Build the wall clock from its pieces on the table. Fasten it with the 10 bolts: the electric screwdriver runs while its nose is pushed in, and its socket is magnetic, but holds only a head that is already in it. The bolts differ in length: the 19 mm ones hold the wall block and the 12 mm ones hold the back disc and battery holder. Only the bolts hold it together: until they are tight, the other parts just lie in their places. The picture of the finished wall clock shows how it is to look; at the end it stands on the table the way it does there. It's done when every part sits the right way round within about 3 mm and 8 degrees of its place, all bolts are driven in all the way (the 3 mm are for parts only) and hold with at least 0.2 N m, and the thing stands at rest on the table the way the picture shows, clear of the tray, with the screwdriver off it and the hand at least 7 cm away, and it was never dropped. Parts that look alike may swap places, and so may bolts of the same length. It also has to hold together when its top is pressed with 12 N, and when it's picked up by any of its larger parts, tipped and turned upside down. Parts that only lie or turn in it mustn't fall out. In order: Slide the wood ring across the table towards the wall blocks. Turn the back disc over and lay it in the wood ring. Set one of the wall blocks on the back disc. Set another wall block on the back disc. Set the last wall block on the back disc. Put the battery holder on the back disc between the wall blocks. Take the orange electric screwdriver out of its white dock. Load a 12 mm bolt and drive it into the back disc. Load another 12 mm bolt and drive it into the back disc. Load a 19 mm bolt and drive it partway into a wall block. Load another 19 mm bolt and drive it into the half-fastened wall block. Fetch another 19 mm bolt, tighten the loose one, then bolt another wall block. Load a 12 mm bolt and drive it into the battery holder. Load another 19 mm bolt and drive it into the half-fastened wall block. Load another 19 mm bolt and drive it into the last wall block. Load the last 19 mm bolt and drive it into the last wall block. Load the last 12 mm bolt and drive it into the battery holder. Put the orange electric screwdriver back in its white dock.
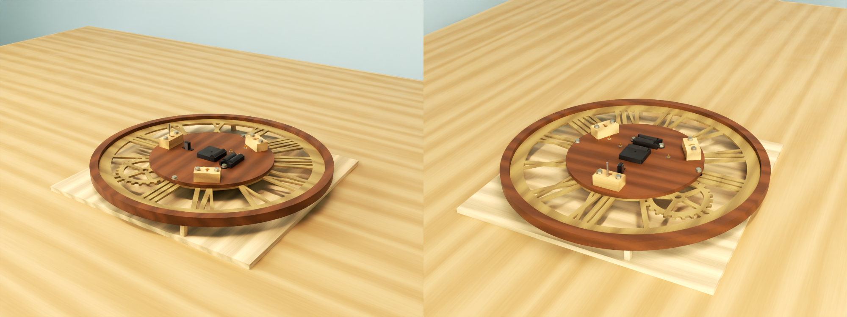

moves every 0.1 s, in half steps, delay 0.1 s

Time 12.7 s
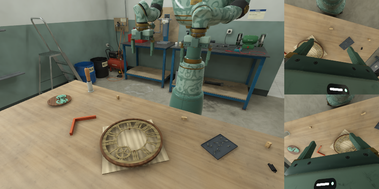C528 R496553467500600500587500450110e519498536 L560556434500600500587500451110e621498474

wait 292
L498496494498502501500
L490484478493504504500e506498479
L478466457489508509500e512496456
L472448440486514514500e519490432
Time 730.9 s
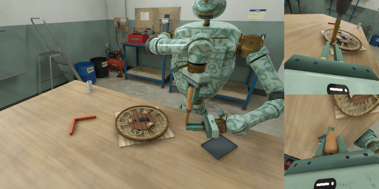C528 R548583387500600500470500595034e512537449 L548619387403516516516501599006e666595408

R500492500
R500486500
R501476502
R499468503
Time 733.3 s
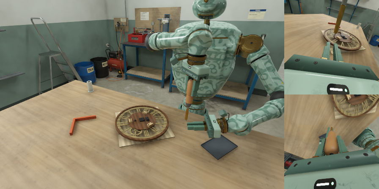C528 R545576389500600500470500595034e507533451 L552618386403516516516501599012e670593409

R431524548 L562476492
R420534556 L556476494
R417536560 L540482495
R417532560 L522488497
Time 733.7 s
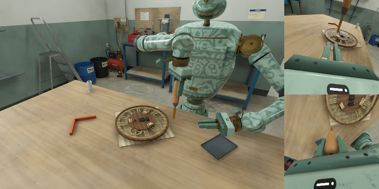C528 R530582399500600500470500595034e489538462 L564613384403516515516501599012e680588410

R417532560 L509494499
R421536558
R427538553
R439536546
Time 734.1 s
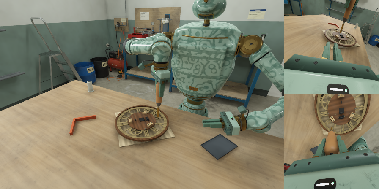C528 R513590412500600500470500595034e476545476 L566612384403516516516501599012e681588410

R456532534
R472524523
R488514511
R498506504
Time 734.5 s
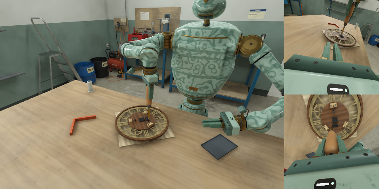C528 R504596418500600500470500595034e472548482 L566612384403516516516501599012e681588410

L501498502
R501498502
hold
hold
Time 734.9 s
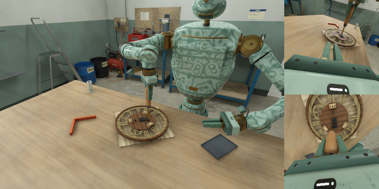C528 R504598418500600500470500595034e472549483 L566612384403516516516501599012e681588410

hold
hold
hold
hold
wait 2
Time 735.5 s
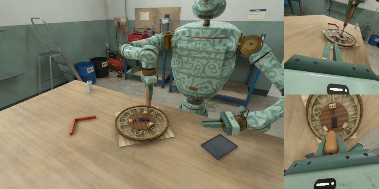C528 R504598418500600500470500595034e472549483 L566612384403516516516501599012e681588410

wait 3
R500500500
R501502502
R501504502
R500504500
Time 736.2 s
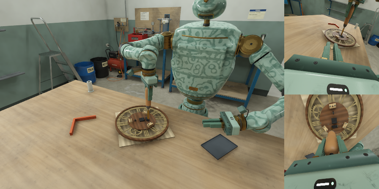C528 R504598418500600500470500595034e472550483 L566612384403516516516501599012e681588410

R500504500
R501506502
R501506502
R501506502
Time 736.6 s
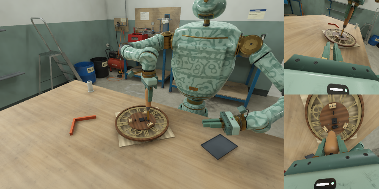C528 R504600418500600500470500595034e472551483 L566612384403516516516501599012e681588410

R501508502
R500508500
hold
R500502500
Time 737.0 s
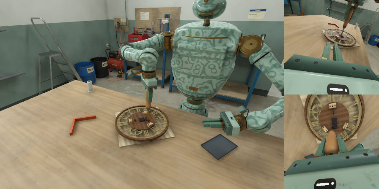C528 R504601418500600501470499595034e472552483 L566612384403516516516501599012e681588410

hold
hold
hold
hold
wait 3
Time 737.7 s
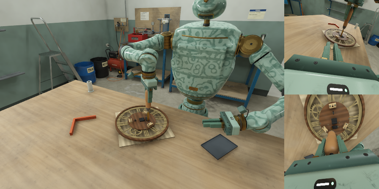C528 R504601418500600501470499595034e472552483 L566612384403516516516501599012e681588410

hold
hold
hold
hold
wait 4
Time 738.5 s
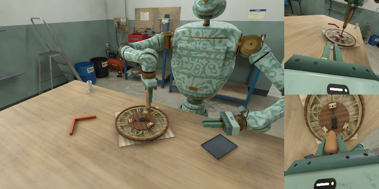C528 R504601418500600501470499595034e472552483 L566612384403516516516501599012e681588410

R500500500
R500504500
R500506500
R500508500
R500506500
hold
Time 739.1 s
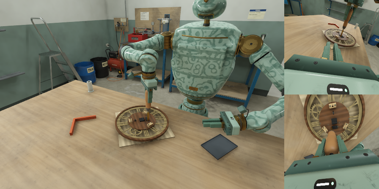C528 R504602418500600501470499595034e472552483 L566612384403516516516501599012e681588410

hold
hold
hold
R500506500
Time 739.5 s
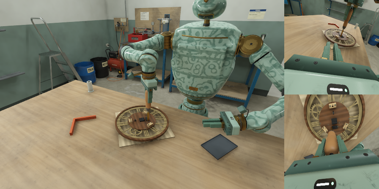C528 R504602418500600501470499595034e472552483 L566612384403516516516501599012e681588410

hold
R500508500
hold
hold
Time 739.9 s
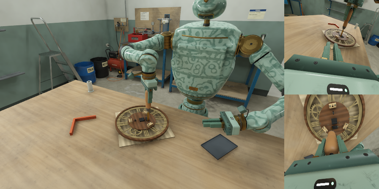C528 R504602418500600501470499595034e472552483 L566612384403516516516501599012e681588410

hold
hold
R500508500
hold
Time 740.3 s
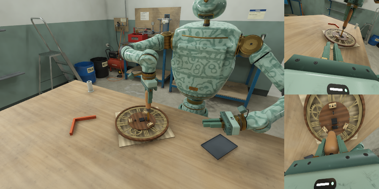C528 R504602418500600501470499595034e472552483 L566612384403516516516501599012e681588410

hold
hold
R500508500
hold
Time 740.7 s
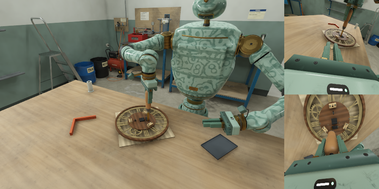C528 R504603418500600501470499595034e472552483 L566612384403516516516501599012e681588410

hold
hold
R500508500
hold
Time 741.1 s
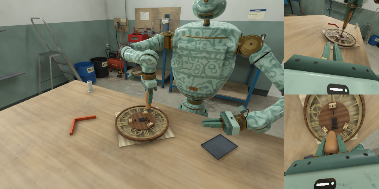C528 R504603418500600501470499595034e472552482 L566612384403516516516501599012e681588410

hold
hold
R500508500
hold
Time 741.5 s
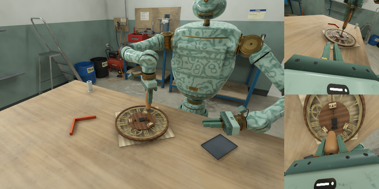C528 R504603418500600501470499595034e472552483 L566612384403516516516501599012e681588410

hold
hold
R500508500
hold
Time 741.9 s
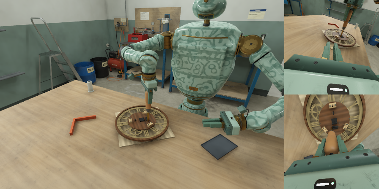C528 R504603418500600501470499595034e472553483 L566612384403516516516501599012e681588410

hold
hold
R500508500
hold
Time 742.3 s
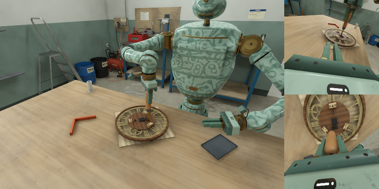C528 R504603418500600501470499595034e472553483 L566612384403516516516501599012e681588410

hold
R501508502
hold
R500506500
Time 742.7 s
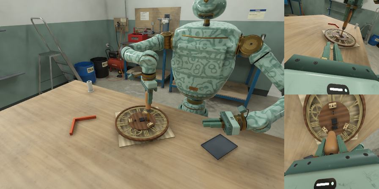C528 R504603418500600501469499595034e472553483 L566612384403516516516501599012e681588410

R500506500
R500508500
hold
hold
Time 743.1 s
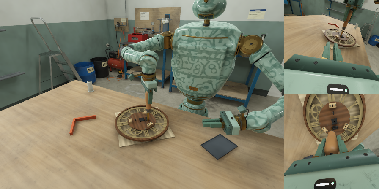C528 R504604418500600501470499595034e472553483 L566612384403516516516501599012e681588410

hold
R500508500
hold
R501506502500496500500
R501502502500490500500
R501484502500490500500
R503462501
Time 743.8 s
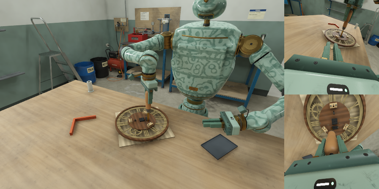C528 R504603418500600501466499594034e472553483 L566612384403516516516501599012e681588410

R502462499
R503480501
hold
hold
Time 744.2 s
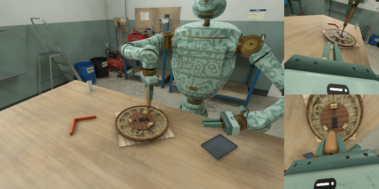C528 R504598418500600501465499594034e472549482 L566612384403516516516501599012e681588410

hold
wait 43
R500496500
R500492500
R502486499
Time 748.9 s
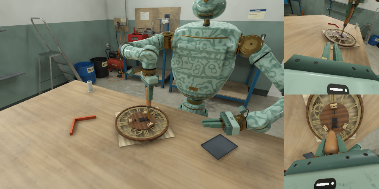C528 R504598418500600501465499594034e472549482 L566612384403516516516501599012e681588410

R502472499
R500456500
R499440503
R499426503
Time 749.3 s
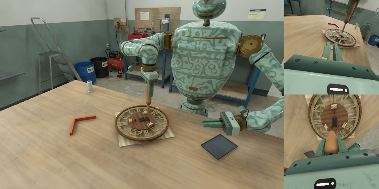C528 R504589417500600501465499594034e472543482 L566612384403516516516501599012e681588410

R499426503
R499432503
R498448501
R500464500498500501500
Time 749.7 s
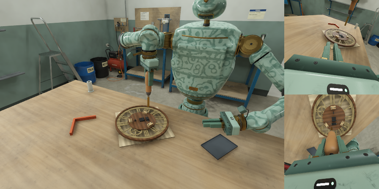C528 R504576418500600501465499594034e472535482 L566612384403516516516501599012e681588410

R500480500
R501490502
R501496502
hold
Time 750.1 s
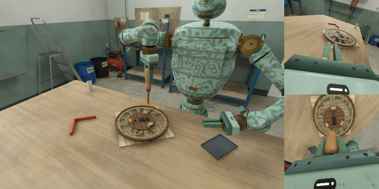C528 R504573418499600500465500594034e473532482 L566612384403516516516501599012e681588410

hold
B500499500
B500491500
B500478500
R493498504499500498500 B500466500
B500459500
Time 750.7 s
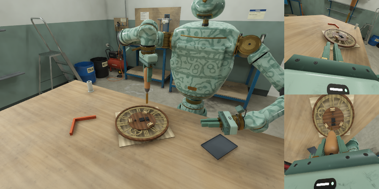C528 R499573421499600500465499594034e465532486 L561612387403516516516501599012e674588415

B500461500
B500470500
B500484500
hold
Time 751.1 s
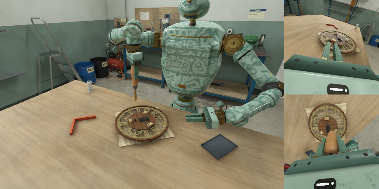C528 R486573428500600500465500594034e455532492 L548612395403516516516501599012e664588420

hold
hold
hold
hold
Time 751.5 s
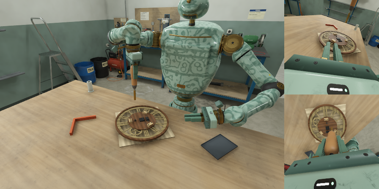C528 R486573428500600500465500594034e454532492 L548612395403516516516501599012e663588421

hold
hold
hold
hold
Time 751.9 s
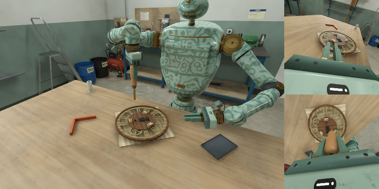C528 R486573428500600500465500594034e454532492 L548612395403516516516501599012e662588421

hold
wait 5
R494498509
R484498520
R468500536
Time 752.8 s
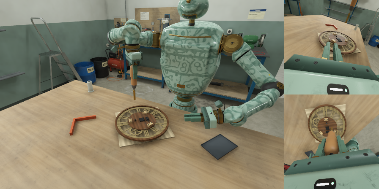C528 R485573429500600500465500594034e454532493 L548612395403516516516501599012e663588421

R453500548
R440500562
R432502572
R428504579
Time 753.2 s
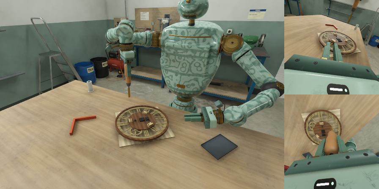C528 R475573439500600500465500594034e448534505 L548612395403516516516501599012e662588421

R426504583
R425504582
R427506578
R426504576
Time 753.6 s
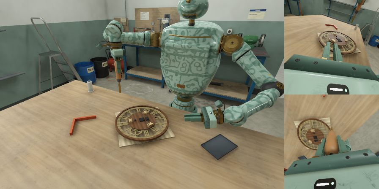C528 R457575458500600500465500594034e442537530 L547612395403516516516501599012e663588421

R426502576
R426500576
R428500577
R428502577
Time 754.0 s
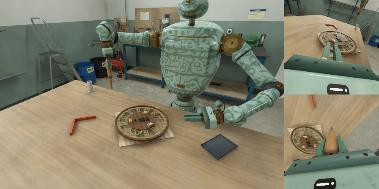C528 R441576474500600500465500594034e443540547 L547612395403516516516501599012e663588421

R427502578
R428502579
R428500577
R428502577
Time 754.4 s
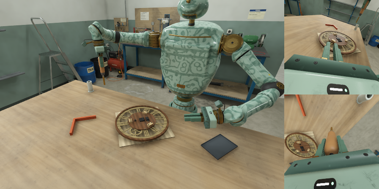C528 R425577491500600500465500594034e447541560 L547612395403516516516501599012e663588421

R430502575
R430502575
R430504575
R428504577
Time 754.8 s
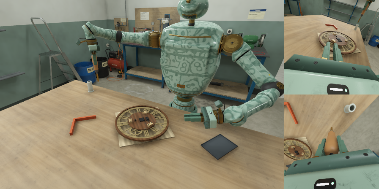C528 R410578508501600500465500594034e450541567 L547612395403516516516501599012e663588421

R430502578
R437502571
R447500557501500502500
R462500540
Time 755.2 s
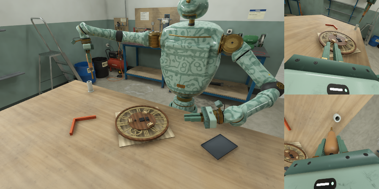C528 R397579522501600500465500594034e450540568 L547612395403516516516501599012e663588421

R475500524
R486498512
hold
hold
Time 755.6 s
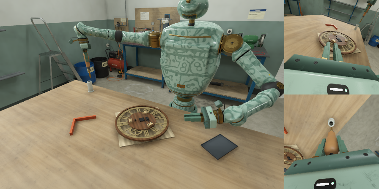C528 R390580529500600501465500594034e450540567 L547612395403516516516501599012e663588421

hold
hold
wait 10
R497502499
R492510498
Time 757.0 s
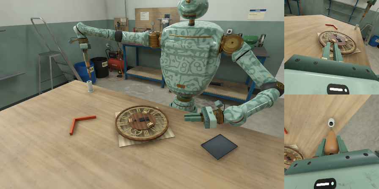C528 R390580528500600501465499594034e450541567 L547612395403516516516501599012e663588421

R486520497
R483530497
R486538497
R493542497
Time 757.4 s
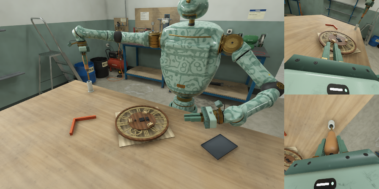C528 R387587528500600501465499594034e448541564 L547612395403516516516501599012e663588421

R498544501
R501546502
R501546502
R501546502
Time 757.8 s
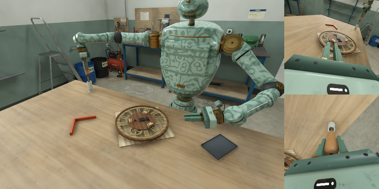C528 R386598527500600501465499594034e449543565 L547612395403516516516501599012e663588421

R503542501
R503538501
R503528501
R501520502
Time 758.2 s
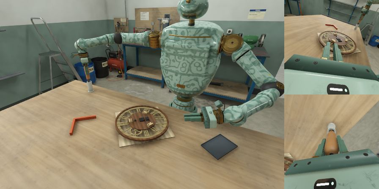C528 R387606527500600501465499594034e449543565 L547612395403516516516501599012e663588421

R501512502
R501506502
R503502501
R501500502
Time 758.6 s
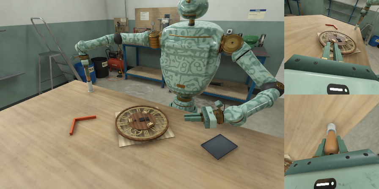C528 R387609528500600501465500594034e449544564 L547612395403516516516501599012e663588421

hold
R501498502
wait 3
R501500502500500500522
hold
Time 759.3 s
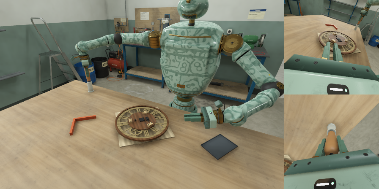C528 R387609528500600500465500594034e449544564 L547612395403516516516501599012e663588421

hold
hold
R500498500
R500494500
